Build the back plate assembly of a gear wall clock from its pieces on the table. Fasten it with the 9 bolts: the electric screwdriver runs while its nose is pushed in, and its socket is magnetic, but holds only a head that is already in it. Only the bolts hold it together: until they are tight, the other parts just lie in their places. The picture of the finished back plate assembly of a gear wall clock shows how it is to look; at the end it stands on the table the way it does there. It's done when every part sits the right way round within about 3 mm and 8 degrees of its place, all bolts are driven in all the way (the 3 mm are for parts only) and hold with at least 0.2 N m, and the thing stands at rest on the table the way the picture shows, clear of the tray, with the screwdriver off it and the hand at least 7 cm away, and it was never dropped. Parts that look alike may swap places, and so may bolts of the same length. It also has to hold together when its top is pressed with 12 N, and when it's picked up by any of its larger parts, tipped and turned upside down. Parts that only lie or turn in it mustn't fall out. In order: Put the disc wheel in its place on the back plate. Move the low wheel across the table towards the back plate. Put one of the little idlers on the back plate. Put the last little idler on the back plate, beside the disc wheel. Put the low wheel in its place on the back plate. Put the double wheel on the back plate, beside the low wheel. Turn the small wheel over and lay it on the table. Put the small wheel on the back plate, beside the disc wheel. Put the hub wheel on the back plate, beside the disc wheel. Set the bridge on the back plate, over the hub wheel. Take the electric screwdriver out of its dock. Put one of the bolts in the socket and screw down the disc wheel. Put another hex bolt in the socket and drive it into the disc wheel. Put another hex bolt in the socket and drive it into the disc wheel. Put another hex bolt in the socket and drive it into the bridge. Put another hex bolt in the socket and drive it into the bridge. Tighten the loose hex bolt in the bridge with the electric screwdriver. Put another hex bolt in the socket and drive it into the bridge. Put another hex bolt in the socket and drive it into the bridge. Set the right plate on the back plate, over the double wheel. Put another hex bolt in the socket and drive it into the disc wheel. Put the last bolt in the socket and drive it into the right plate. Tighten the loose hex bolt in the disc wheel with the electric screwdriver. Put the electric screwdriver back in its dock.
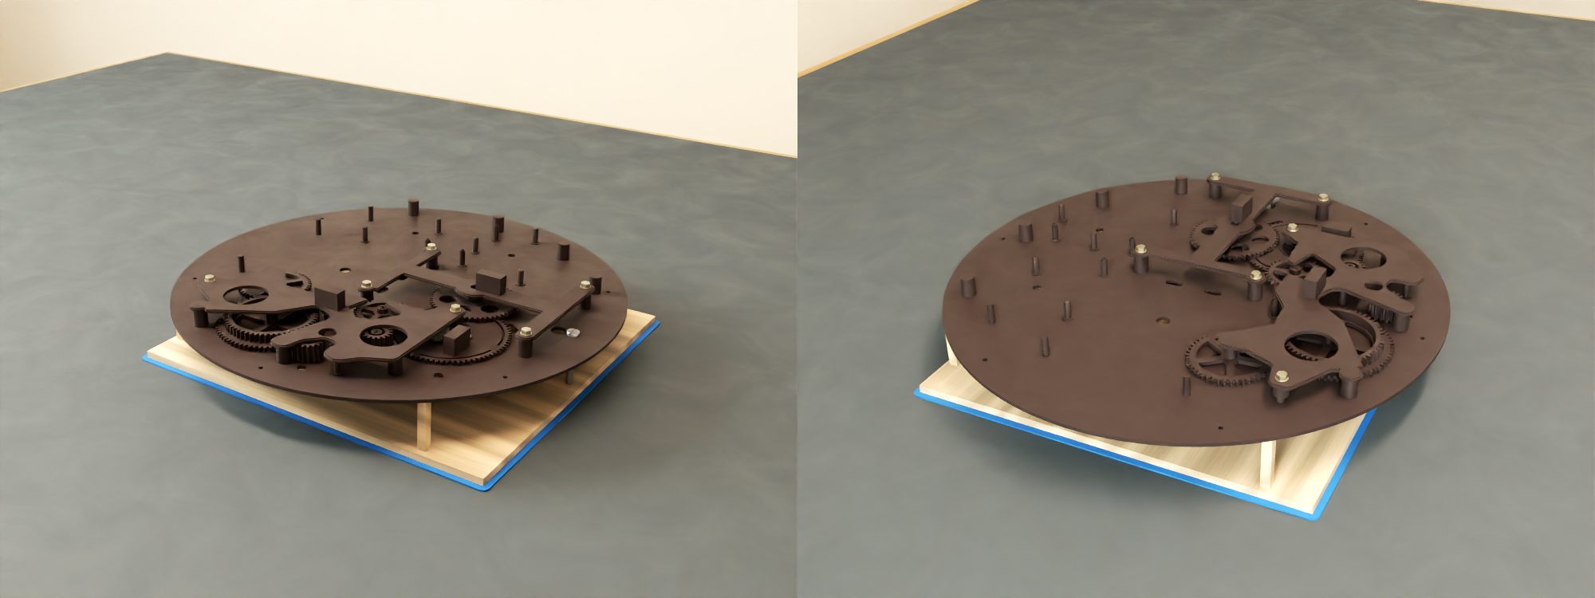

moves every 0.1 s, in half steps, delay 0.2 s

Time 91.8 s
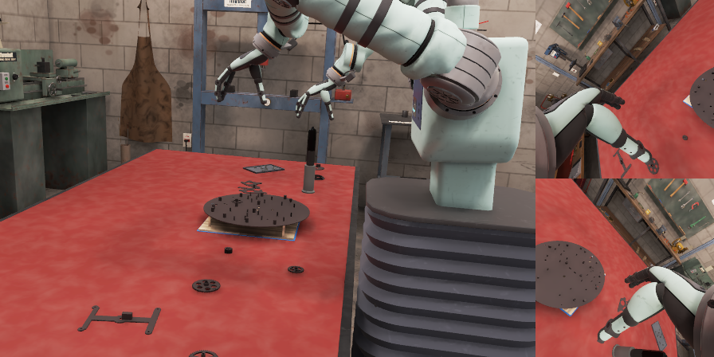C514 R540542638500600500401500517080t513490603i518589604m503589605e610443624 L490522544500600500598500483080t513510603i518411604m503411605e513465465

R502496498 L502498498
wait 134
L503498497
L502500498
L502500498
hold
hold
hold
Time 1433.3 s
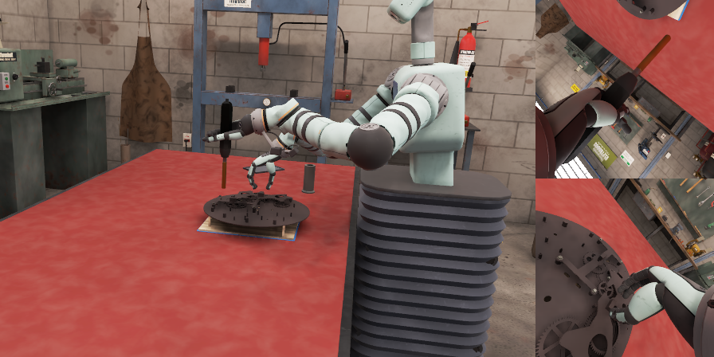C514 R503596630500600501401500513027t513520605i520559605m506559606e564572688 L470549565415515450547479414000t520441596i516439605m504468602e558539507

hold
hold
hold
hold
hold
hold
hold
hold
hold
hold
hold
hold
hold
hold
hold
hold
hold
hold
hold
hold
hold
hold
hold
hold
hold
hold
hold
hold
Lt502490493
hold
hold
hold
hold
hold
hold
hold
hold
hold
hold
hold
hold
hold
hold
Lt502489492
hold
hold
hold
hold
hold
hold
hold
hold
hold
hold
hold
hold
hold
hold
hold
hold
hold
hold
hold
hold
hold
hold
hold
Li501513496
hold
Lt501489492
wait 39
B500499500
B500491500
B500479500
B500467500
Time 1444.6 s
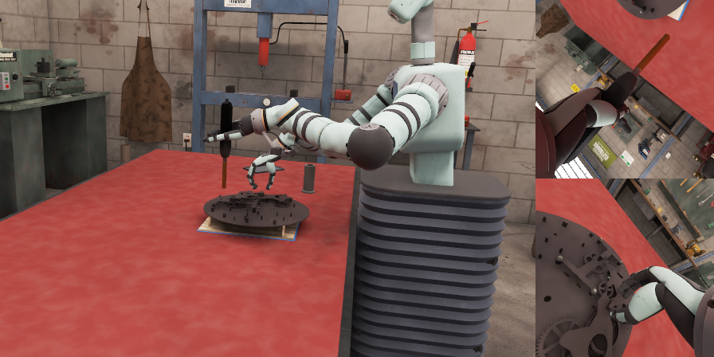C514 R503596630500600501401500513027t513520605i520559605m506559606e565572690 L470549565415515450547479414000t520442597i517439604m504468602e558539508

B500456500
B500447501
B500441501
B499438500
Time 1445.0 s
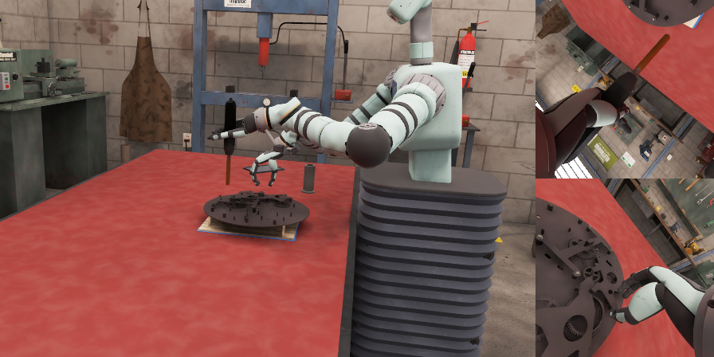C514 R505596646500600501401500513027t513520605i520559605m506559606e568572709 L473549581415515450547479414000t520442597i517439604m504468602e561539527

B499439500
Li499513497 B500443500
B500448500
B500456500
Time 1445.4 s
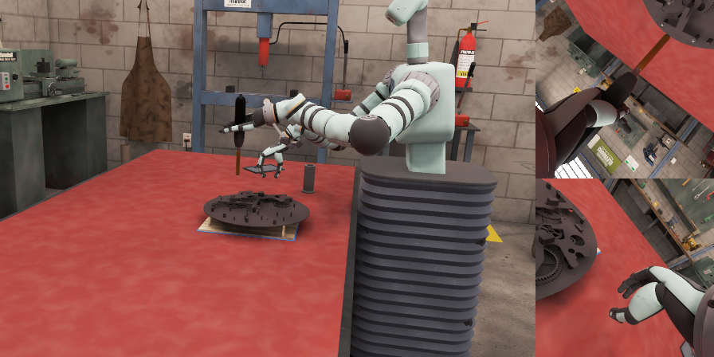C514 R510595673500600500401500513027t513520605i520559605m506559606e572572734 L478548608415515450547479414000t520442597i517439604m504468602e566539553

B500467500
B500480500
Lt502489492
Lm500502498
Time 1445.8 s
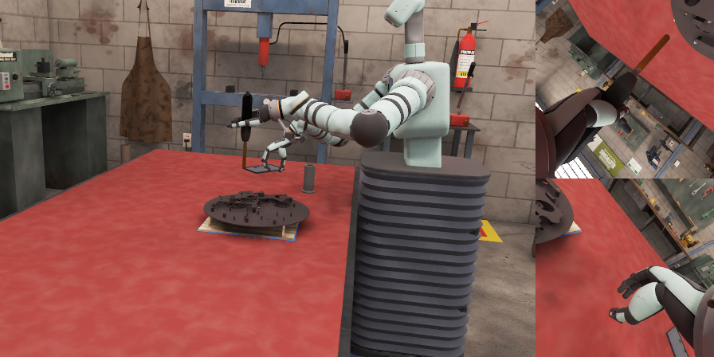C514 R513595691500600500401500513027t513520605i520559605m506559606e575572749 L480548626415515449547478414000t520441596i516439605m504468602e569539568

hold
Lm500501499
hold
hold
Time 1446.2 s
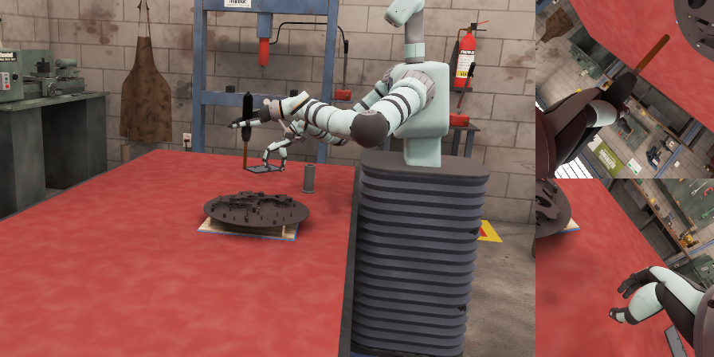C514 R513596690500600501401500513027t513520605i520559605m506559606e575572749 L480549624415516450547479414000t520441596i516439605m504469601e569538568

hold
Lm500501500
hold
hold
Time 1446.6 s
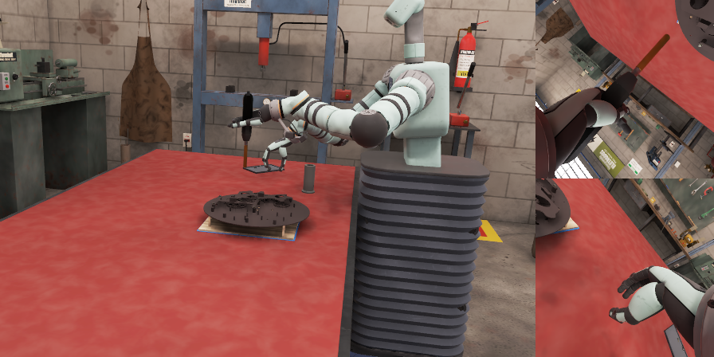C514 R513596691500600500401500513027t513520605i520559605m506559606e575572749 L480549626415515450547479414000t520441596i516439605m504469602e569539568

hold
hold
hold
hold
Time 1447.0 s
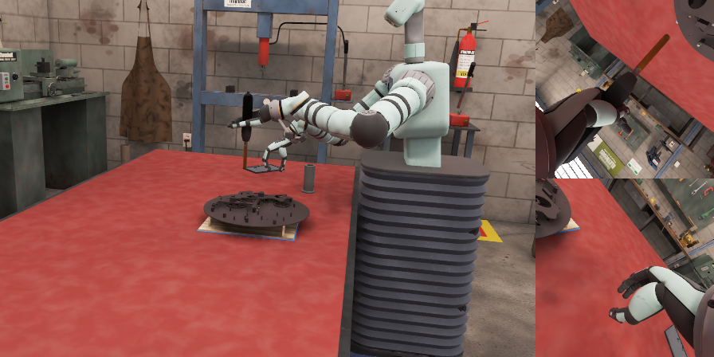C514 R513596690500600501401500513027t513520605i520559605m506559606e575572749 L480549625415515450547479414000t520441596i516439605m504468602e569539568

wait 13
Lt501490493
hold
hold
Lt501489492
hold
hold
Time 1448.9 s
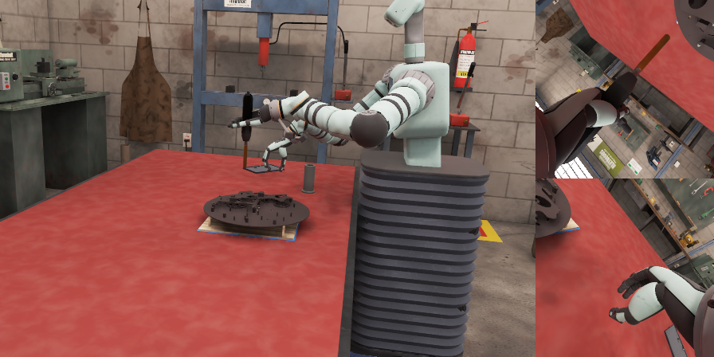C514 R513596690500600501401500513027t513519605i520559605m506559606e575572749 L480549625415515450547479414000t520441597i516439605m504468602e569539568

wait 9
Rt500498501i499503501m500499499
Rt500490501i498512502m499488491
Rt500480501i495522501m499479476
Rt500474498i494524498m499481465
Rt500479497i495517496m501490468
Rm501498481
hold
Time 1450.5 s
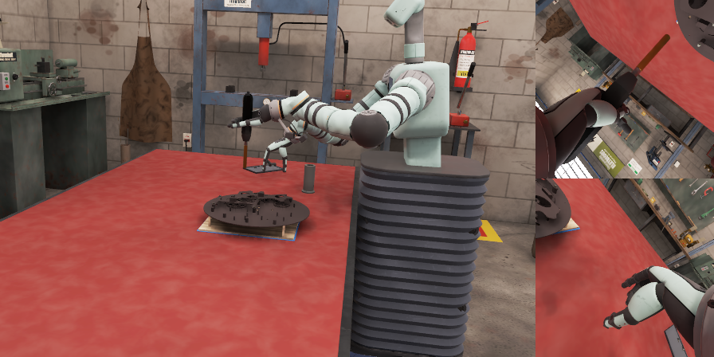C514 R513596690500600501401500513050t512498605i515584606m504537575e575572749 L480549625415515450547479414000t520441597i516439605m504468602e569539568

hold
Rm500500499 Lt502489492
hold
hold
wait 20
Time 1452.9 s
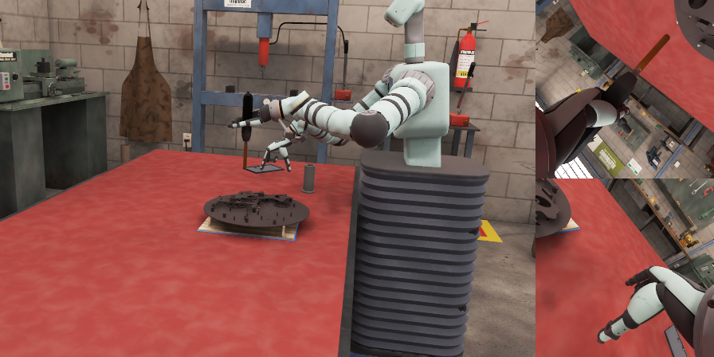C514 R513596690500600501401500513059t512489603i513586605m505537563e575572749 L480549625415515450547479414000t520441597i516439605m504468602e569539568

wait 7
Lt501489492
hold
R502496512500502500500t500509500i499494500
R499498531500508500500t500513496i499488493
R498500547500516502500t501516490i500488491
R496502559502526502500t500513488i500490487
R495506572502536502500t501511491i501491492
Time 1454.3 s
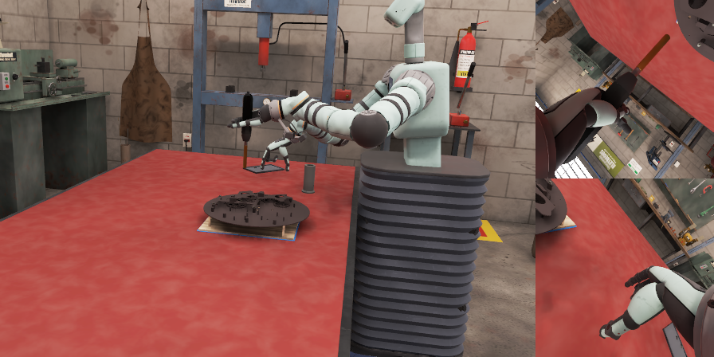C514 R512596695500600501401500517043t513500602i512576602m505537563e576574751 L480549625415515450547479414000t520441597i516439605m504468602e569539568

R495508582502544502500t501511495i501490495e518514509
R492508588504548501500t501509498i501490499
R491508591504550501500t501511499i501489500
R489508593505550503500i501489500
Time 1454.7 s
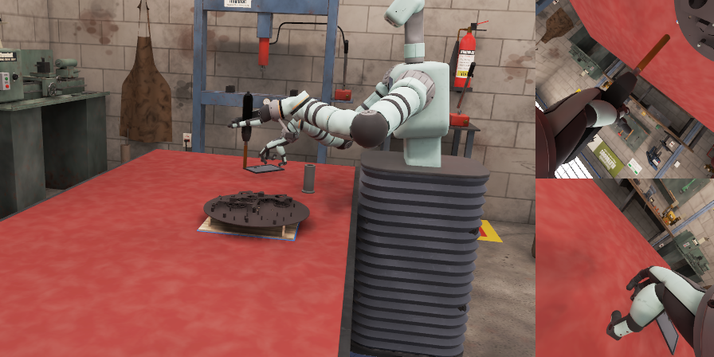C514 R511598711499600502410499544023t514515591i514564592m505537563e581577754 L480549625415515450547479414000t520441597i516439605m504468602e569538568

R489508597505550503500i501495500e505504507
R492508599504550501500t500504500i500495500
R489506597505550503500t500501500i501498499
R489506593505550503500t500502498i502490496m500500498
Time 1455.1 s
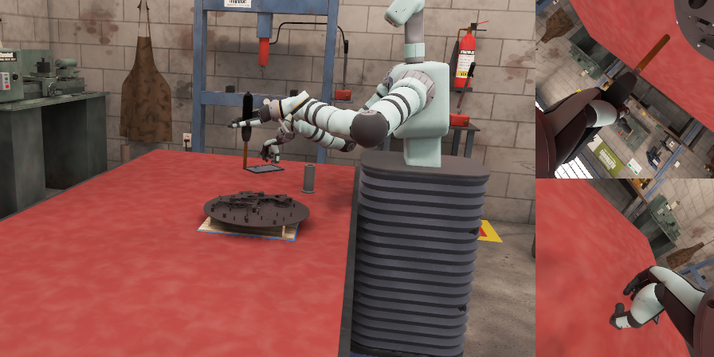C514 R508600732499600504433496574008t515524591i515554592m505536562e583579754 L480549625415515450547479414000t520441597i516439605m504468602e569539568

R493510592504550501500t501511494i503485491m500500497e487490504
R495510592504550501500t502516491i503484490
R493508592505548503500t501512495i501492496m500500497
R492508590505546503500t500496504i498510506m500500502 Li501514496
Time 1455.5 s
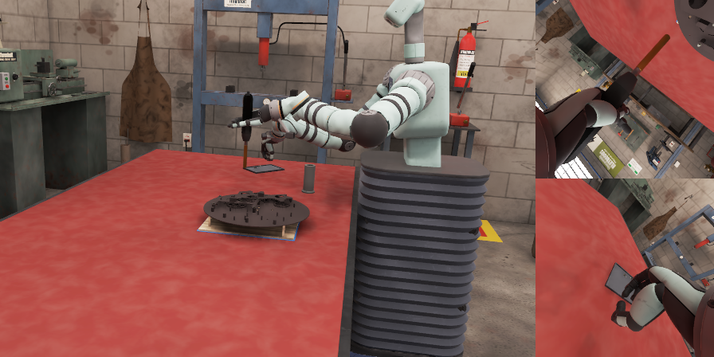C514 R506603752500600507466494594000t515531587i517541586m505536560e581578755 L480549625415515450547479414000t520441597i516439605m504468602e569539568

R494506586505544503500m500500503e472472515
R496506578504540501500
R497504569502536502500
R497510555502530502500
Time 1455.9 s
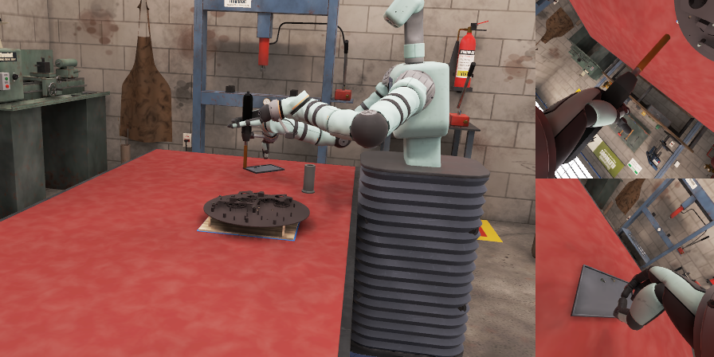C514 R504605772502600509500491600001t515529590i516549591m505536561e576572757 L480549625415515450547479414000t520441597i517439605m504468602e569538568

R498520539502526502500
R500526524502520502500
R502524512502514502500
R503516506500508502500
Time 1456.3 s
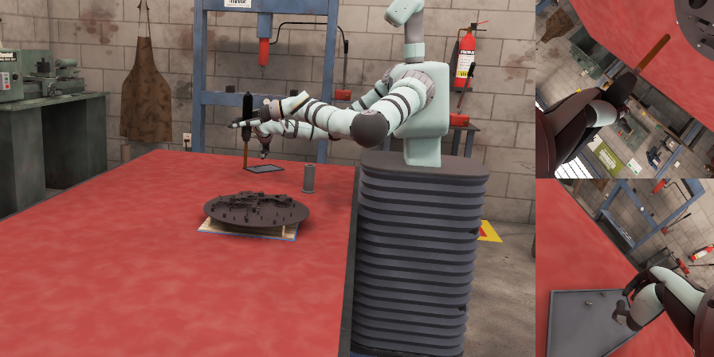C514 R503609782504599510522490597003t515528591i515551592m505536562e571567758 L480549625415515450547479414000t520441597i517439605m504468602e569538568

hold
hold
hold
hold
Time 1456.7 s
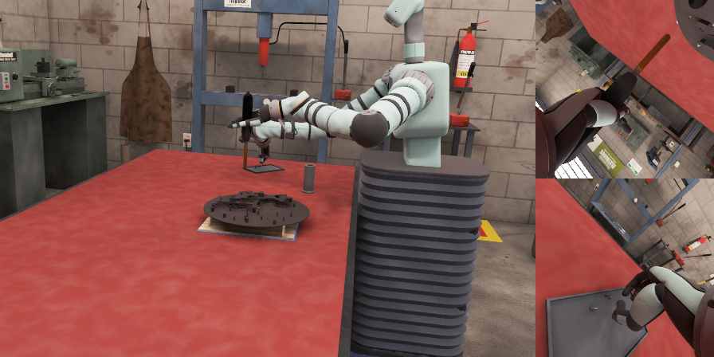C514 R503613783503599510527489596003t515528591i515551592m505536562e570566758 L480549625415515450547479414000t520441597i517439605m504468602e569538568

hold
hold
hold
hold
Lt501489492m500501500
hold
hold
hold
Lm500502498
hold
hold
Lm500501500
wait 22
Lm500502498
hold
Lm500501499
Re497494509
Re495490521
Re494486525
